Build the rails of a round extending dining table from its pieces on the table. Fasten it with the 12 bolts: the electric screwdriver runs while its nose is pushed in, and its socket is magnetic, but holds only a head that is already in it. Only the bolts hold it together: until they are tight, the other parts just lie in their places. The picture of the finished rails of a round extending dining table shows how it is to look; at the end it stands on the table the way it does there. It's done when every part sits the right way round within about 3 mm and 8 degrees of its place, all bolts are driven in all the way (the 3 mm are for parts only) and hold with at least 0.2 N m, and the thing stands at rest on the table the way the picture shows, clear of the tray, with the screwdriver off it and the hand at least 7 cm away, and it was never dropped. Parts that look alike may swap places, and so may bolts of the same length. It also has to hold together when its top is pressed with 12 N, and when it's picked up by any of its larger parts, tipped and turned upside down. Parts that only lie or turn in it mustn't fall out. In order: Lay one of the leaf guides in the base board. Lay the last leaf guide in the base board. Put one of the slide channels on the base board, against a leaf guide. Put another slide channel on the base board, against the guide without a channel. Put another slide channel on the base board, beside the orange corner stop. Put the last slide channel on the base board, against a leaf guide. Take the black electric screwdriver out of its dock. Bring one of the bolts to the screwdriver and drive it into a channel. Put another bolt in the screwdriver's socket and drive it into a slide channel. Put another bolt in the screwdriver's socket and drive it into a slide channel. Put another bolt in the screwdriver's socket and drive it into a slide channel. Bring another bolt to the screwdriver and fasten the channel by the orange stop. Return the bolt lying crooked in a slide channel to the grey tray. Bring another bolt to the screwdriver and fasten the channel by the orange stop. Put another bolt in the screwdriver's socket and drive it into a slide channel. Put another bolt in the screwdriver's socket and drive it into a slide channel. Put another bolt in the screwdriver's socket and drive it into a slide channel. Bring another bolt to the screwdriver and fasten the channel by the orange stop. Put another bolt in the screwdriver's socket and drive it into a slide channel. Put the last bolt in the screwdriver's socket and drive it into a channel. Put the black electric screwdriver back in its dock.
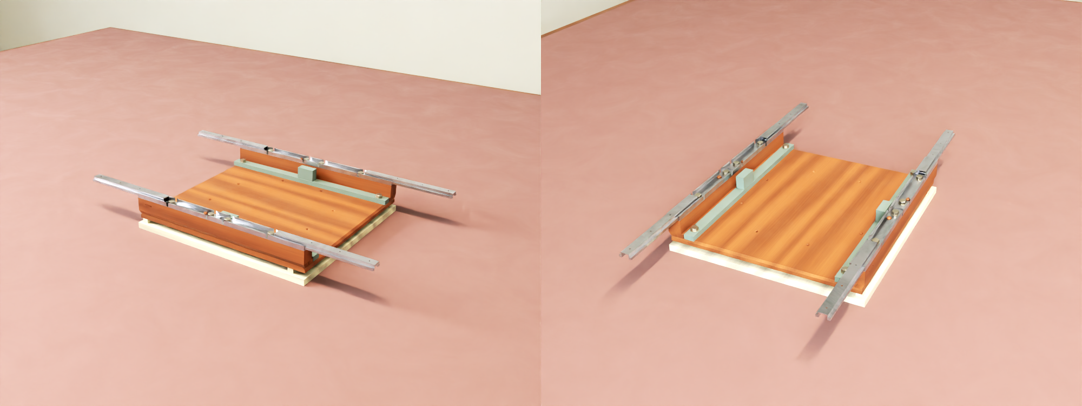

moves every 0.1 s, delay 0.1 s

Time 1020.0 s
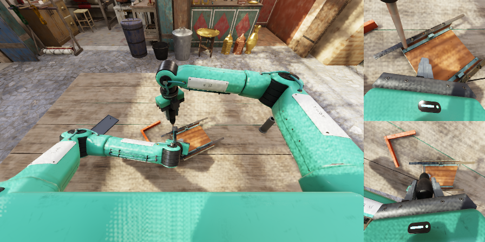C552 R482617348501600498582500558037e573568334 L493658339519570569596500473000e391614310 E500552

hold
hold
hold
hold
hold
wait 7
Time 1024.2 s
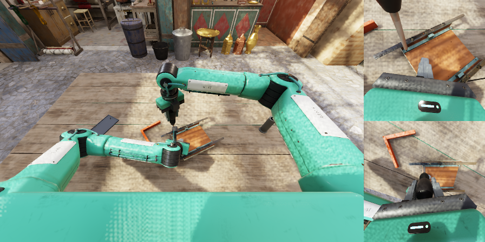C552 R482620348501600498582501558037e573570334 L493658339519570569596500473000e391614311 E500552

R499501500
R498501499
R499500498
R500498497
R501499497500500500500
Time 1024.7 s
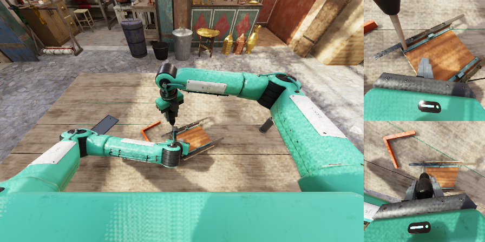C552 R481620348501600498582500558037e572570334 L493658338519570569596500473000e391614310 E500552

R502500498
R502500499
R502500500
R501500500
R500500500
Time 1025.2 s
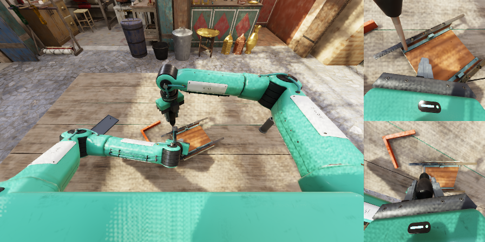C552 R482621348501600499582500558037e573570334 L493658338519570569596500473000e391614310 E500552

hold
hold
hold
hold
hold
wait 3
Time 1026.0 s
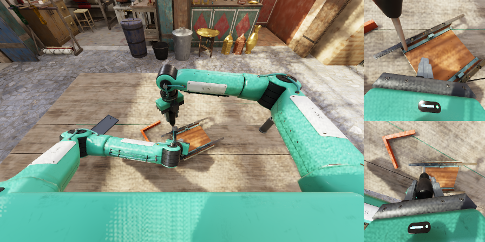C552 R482621348501600498582500558037e573570334 L493658338519570569596500473000e391614310 E500552

R500502499
R500505500
R500505500
hold
hold
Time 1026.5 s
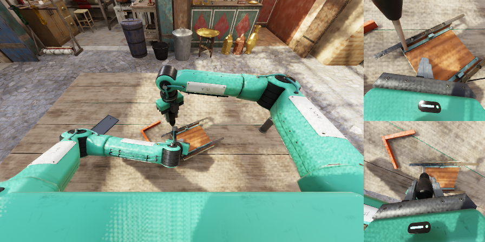C552 R481622348501600498582500558037e572571334 L493658339519570569596500473000e391614311 E500552

hold
hold
R501504499
hold
hold
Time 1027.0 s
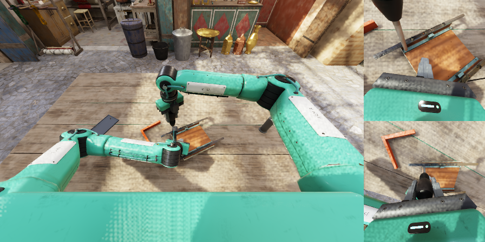C552 R481622348501600498582500558037e572571334 L493658339519570569596500473000e391614311 E500552

hold
hold
R501504500
hold
hold
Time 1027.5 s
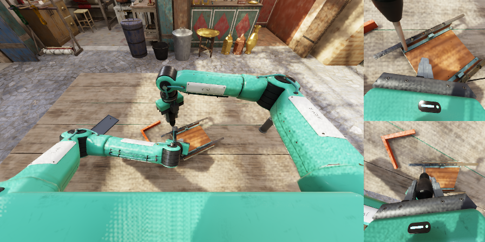C552 R481623348501600498581500558037e572571334 L493658339519570569596500473000e391614311 E500552

hold
R500504499
hold
hold
hold
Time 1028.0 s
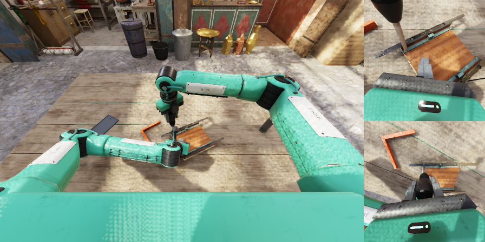C552 R481623348502600498582500558037e572571334 L493658339519570569596500473000e391614311 E500552

R501504500
hold
hold
hold
R501504499
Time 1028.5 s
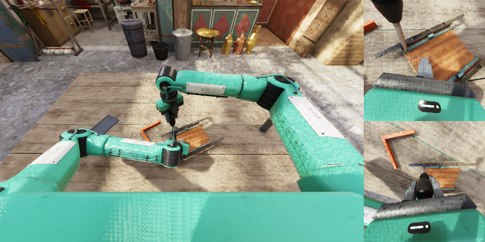C552 R481623348501600498581500558037e572571334 L493658339519570569596500473000e391614311 E500552

hold
hold
hold
hold
R501504499
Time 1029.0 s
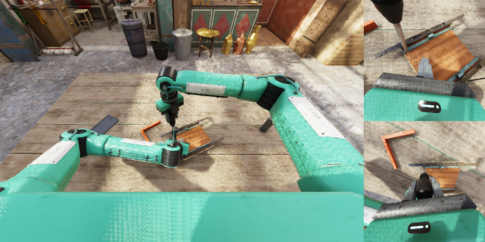C552 R481623348501600498582500558037e572571334 L493658339519570569596500473000e391614311 E500552

hold
hold
R501504500
hold
hold
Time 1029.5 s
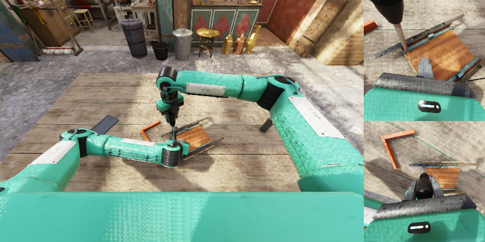C552 R481623348501600498581500558037e572572334 L493658339519570569596500473000e391614311 E500552

R500504499
hold
R501504499
hold
hold
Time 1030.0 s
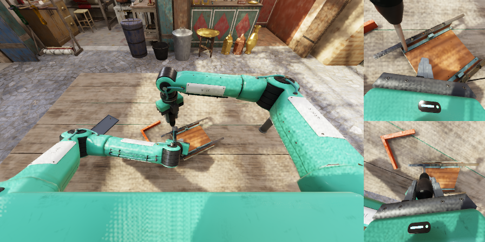C552 R481624348501600498581500558037e572572334 L493658339519570569596500473000e391614311 E500552

hold
R500504499
hold
R501505499
hold
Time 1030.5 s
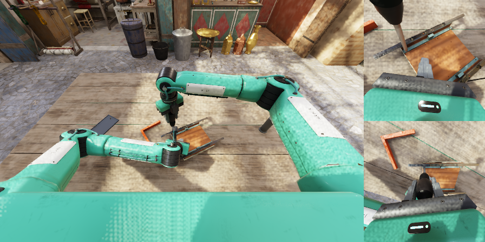C552 R481624348501600498581500558037e572572334 L493658339519570569596500473000e391614311 E500552

hold
hold
hold
hold
hold
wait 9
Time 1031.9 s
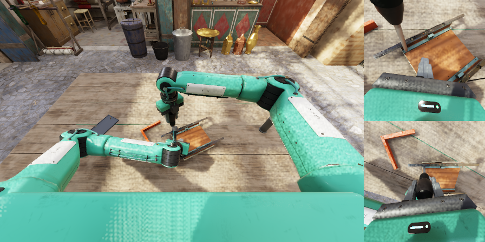C552 R481624348501600498582500558037e572572334 L493658339519570569596500473000e391614311 E500552

hold
hold
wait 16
R501504499
R501501499
R500497499
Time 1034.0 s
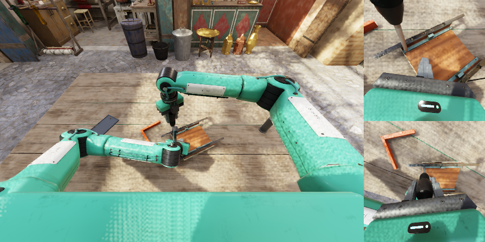C552 R481624348501600498582500558037e572572334 L493658339519570569596500473000e391614311 E500552

R501493499
R501490498
R501480498
R501471499
R501463499 L500499499
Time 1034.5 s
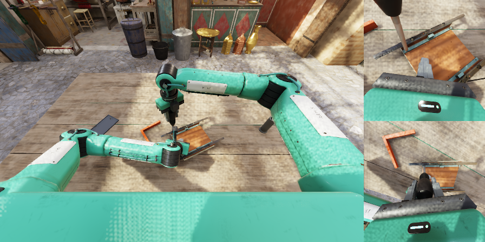C552 R482619348501600498582500558037e572569334 L493658338519570569596500473000e391614310 E500552

R502457499 L500490498500500500500
R501462499 L499480492e500492506
R501472499 L496475483
R501484499 L487474476498495496500
L475476473494489491500
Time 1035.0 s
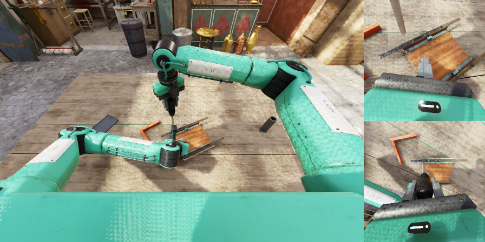C552 R482600348501600498582500558037e572559334 L492650334519570569597499474000e389611311 E500552

L463485488489480484500
L456496509486472477500
L452502522484466474500
L452503526484464475500
L452503526485463477500
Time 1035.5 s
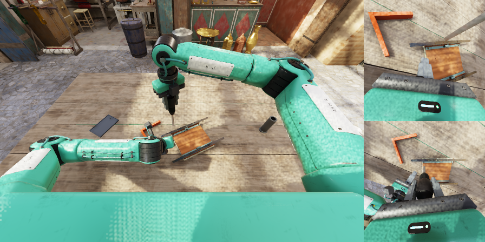C552 R482600348501600498582500558037e572559334 L473646334517578560593468516000e372611298 E500552

R501498499 L451503525485462478500
L452502524485462479500
L452500525485461480500
L453500525486460481500
L454501524486459483500
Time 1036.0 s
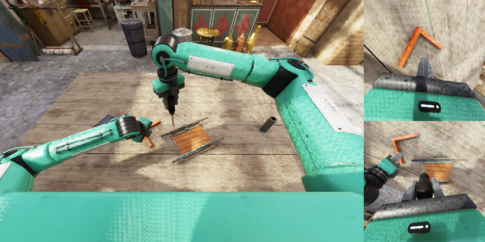C552 R482599348501600498582500558037e572559334 L445647349512588545534454582000e355606282 E500552

L455502524487459485500
L455502525487458486500
L455502525488458487500
L454502523488457489500e500497502
L453501523488457490500
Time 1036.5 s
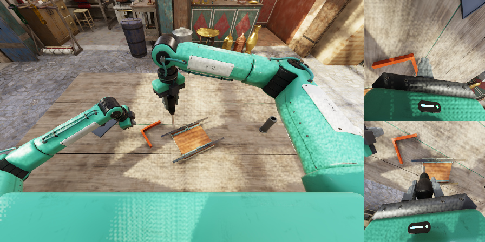C552 R482600348501600498582500558037e572559334 L421648363508595530455477586000e353604279 E500552

L452499525488456492500
L453500525489456493500
L452501525489455495500
L452502524489455496500
L453502524490455498500
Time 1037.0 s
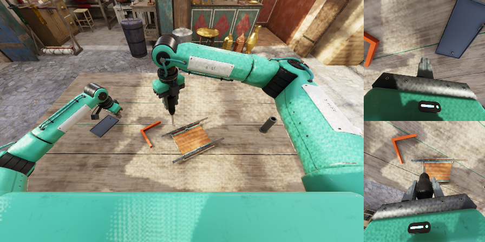C552 R482600348501600498582500558037e573559334 L398650375505599515407499536000e355605283 E500552

L457505522491458500500
L460509520492461501500
L472513513495473502500
L487516506498487502500
L497511501500496501500
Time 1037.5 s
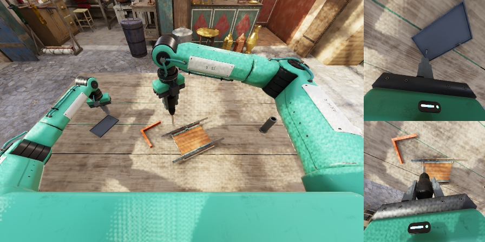C552 R482600348501600498582500558037e573559334 L376654386501600500406501466000e363605293 E500552

hold
L501499499
hold
hold
hold
hold
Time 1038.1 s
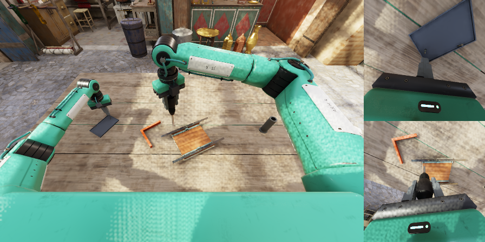C552 R482600348501600498582500558037e573559334 L376657387501600500407500462000e364606294 E500552

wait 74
L504500494500499501500
L508502489500498501500
L509504486500497500500
L508505487500497500500
R501498499501500500500 L506505492
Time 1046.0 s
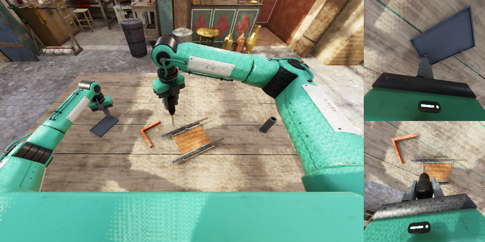C552 R482600348501600498582500558037e573559334 L378659383500600500408500460000e362607291 E500552

L504505496
L502504499
L501503499
L500502496
L499501491
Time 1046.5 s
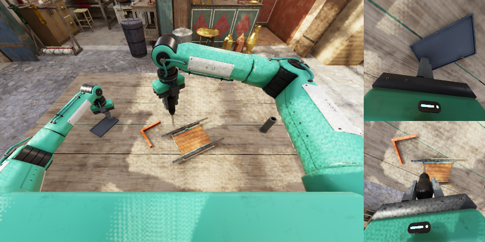C552 R482600348501600499582499558037e573559334 L379662382500600500409500459000e362609290 E500552

L498502489
L497502488
L497502488
L498501489e494498494
L499498492
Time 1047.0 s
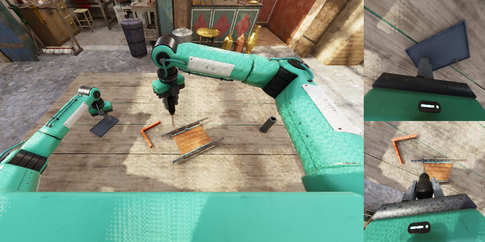C552 R482600348501600499582499558037e572559334 L378662377500600500409500459000e358608285 E500552

L499494497500500500514
L499490505500500500508
L498488512500500500510
L498491514
R501499499 L498493512
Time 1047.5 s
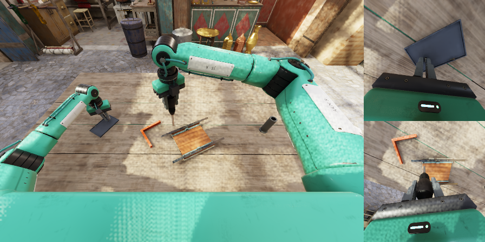C552 R482600348501600499582499558037e573559334 L377659378500600500409500459010e359607286 E500552

L499495507
L500497502
hold
hold
hold
hold
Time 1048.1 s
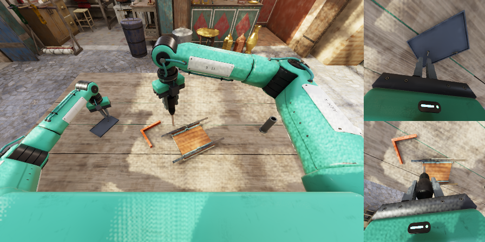C552 R482600348501600499582499558037e573559334 L376657382500600500409500459010e361606289 E500552

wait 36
L501499499500500500503
L499503496
L498509493500501500495
L498512492500502500500
L499510495
L500507498
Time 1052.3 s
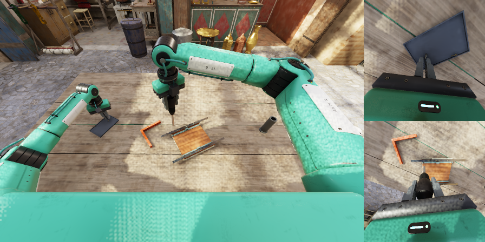C552 R482600348501600499582499558037e573559334 L375661380500600500408500460006e360607288 E500552

L501504499
L501501499
L501500499500500500494
hold
hold
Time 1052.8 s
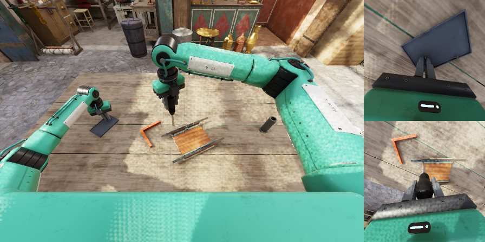C552 R482600348501600499582499558037e573559334 L375663380500600500408500460002e360608287 E500552

hold
hold
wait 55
R502498498500501500500 L501498498
R505498491500508500500 L501489498
R509498483500518500500e510494498 L503479497499500500500
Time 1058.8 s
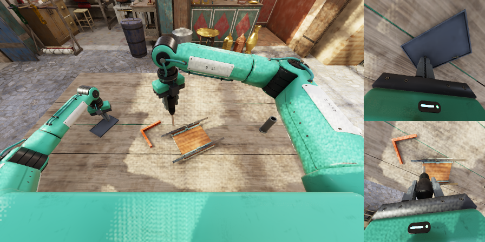C552 R482600348502600499582499557037e573559334 L375663380500600500408500461002e360608287 E500552

R514499473500528500500e517487497 L515469492496500499500e501492508
R518499466501535500500 L530466486491501498500
R519500463500539500500 L544477479486502497500
R517496464500540501500 L551487477484502495500e511495519
R517498463500540500500 L555497475482502495500e509489521
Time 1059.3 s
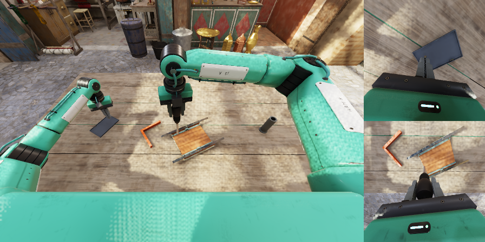C552 R489600334501600499600499510037e581555333 L385651375502599488408498462002e361606291 E500552

R517498464500538500500 L554497475482502495500e509485523
R514498471499530500500 L554497475482502494500e512486524
R510498479499521500500 L555496476482502494500e515487524
R505498488499512500500 L557496476482502494500e518487526
R502499496500504500500 L556496477483501494500e520488526
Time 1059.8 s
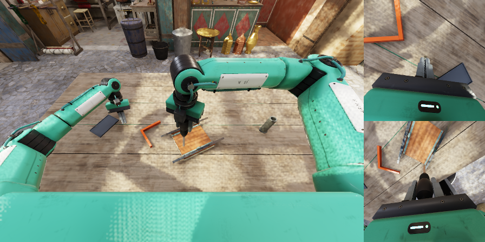C552 R496600318500600499588500452037e588554330 L413649362510590458406495467002e366599302 E500552

L556496477482501494500e522488526
L556496477482501493500e525489526
L556496477482501493500e528489526
L555495477483501494500e530491524
L555494477483501494500e534500521
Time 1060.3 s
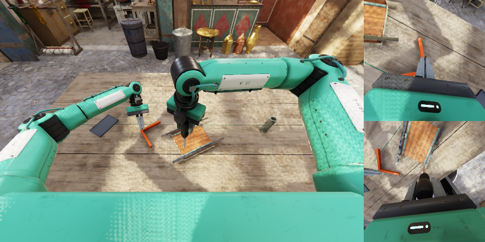C552 R496600317500600499586500449037e588554330 L442648349517571431404495471002e377593314 E500552

L556494478483501493500e537504519
L556494479483501493500
L554494480483500494500e540516511
L553495479483500494500
L552495478483501493500
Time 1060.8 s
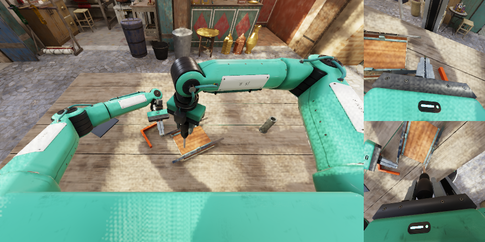C552 R496600317500600499586500449037e587554330 L470646338522544413403497474002e395596322 E500552

L549495478485500494500
L543495476488500495500
L531495473492500497500e515513497
L519496470496500498500
L510496472
